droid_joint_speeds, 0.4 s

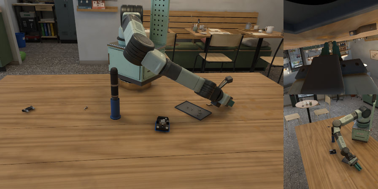R joints -41 100 62 88 -27 21 94, -102 525 26, -80 31 -52, -36 -93 0, 15. Camera 868 742 508, -70 -56 -45, -63 77 3

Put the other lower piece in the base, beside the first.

[0.01, 0.02, 0.01, 0.00, 0.00, 0.00, -0.01, 1.00]
